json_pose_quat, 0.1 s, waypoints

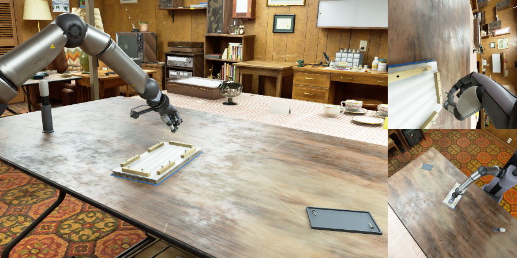R 586 -425 72, 10 -47 -88, 96 29 -4, 0, tips 15 34 90, 16 45 91, 6 36 59, -8 34 53. Base. Camera -502 -1013 438, 87 42 -27, 43 -90 1
{"arm": {"position": [0.586, -0.425, 0.072], "rotation": [0.185, 0.575, 0.780, -0.163], "gripper": 0.000, "thumb": [0.015, 0.034, 0.090], "index": [0.016, 0.045, 0.091], "middle": [0.006, 0.036, 0.059], "ring": [-0.008, 0.034, 0.053]}, "base": [0.000, 0.000, 0.000]}

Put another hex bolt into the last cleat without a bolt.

{"arm": {"position": [0.599, -0.452, 0.062], "rotation": [0.206, 0.661, 0.684, -0.229], "thumb": [0.014, 0.034, 0.089], "index": [0.016, 0.044, 0.091], "middle": [0.006, 0.036, 0.060]}, "base": [0.000, 0.001, 0.000]}
